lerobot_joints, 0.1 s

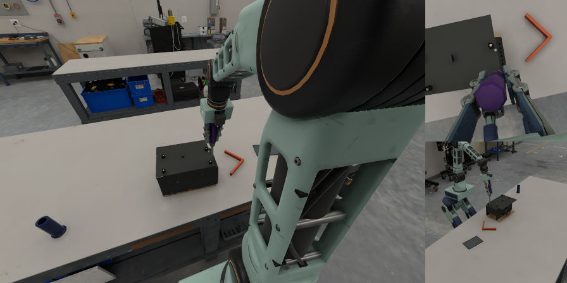R joints 4 2 -4 113 4 50 -10, 478 -53 287, 26 1 -97, 0 -100 -1, 27. Torso joints 305. Base. Camera 0 108 691, 72 -25 -65, -32 -95 0
{"j1.pos": 4.1, "j2.pos": 2.4, "j3.pos": -4.2, "j4.pos": 113.3, "j5.pos": 3.6, "j6.pos": 49.5, "j7.pos": -10.3, "grip.pos": 20, "t1.pos": 305.1, "forward.pos": 0.0, "left.pos": 0.0, "turn_left.pos": 0.0}

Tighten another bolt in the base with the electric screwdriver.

{"j1.pos": 4.2, "j2.pos": 2.6, "j3.pos": -4.2, "j4.pos": 113.2, "j5.pos": 3.7, "j6.pos": 49.5, "j7.pos": -10.4, "grip.pos": 0, "t1.pos": 305.0, "forward.pos": 0.0, "left.pos": 0.0, "turn_left.pos": 0.0}
